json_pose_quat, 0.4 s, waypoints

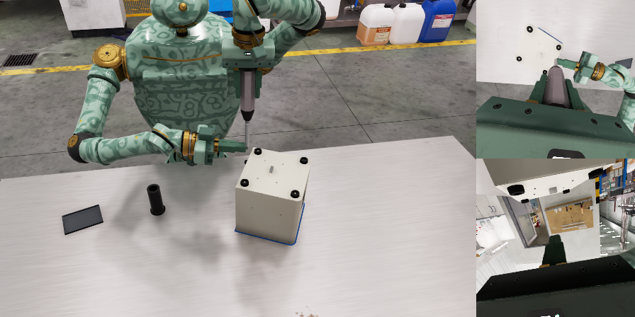R 509 156 1049, 9 99 -10, -100 9 1, 0. L 512 169 1217, 1 1 -100, -9 -100 -1, 33. Base. Camera 1255 89 1667, -75 6 -66, 8 100 0
{"right": {"position": [0.509, 0.156, 1.049], "rotation": [0.495, -0.497, 0.549, 0.455], "gripper": 0.000}, "left": {"position": [0.512, 0.169, 1.217], "rotation": [0.003, -0.999, 0.043, -0.003], "gripper": 0.033}, "base": [0.000, 0.000, 0.000]}

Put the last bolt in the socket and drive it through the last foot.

{"right": {"position": [0.510, 0.156, 1.050], "rotation": [0.497, -0.495, 0.547, 0.457], "gripper": 0.016}, "left": {"position": [0.510, 0.168, 1.215], "rotation": [-0.002, -0.999, 0.044, 0.004], "gripper": 0.023}}
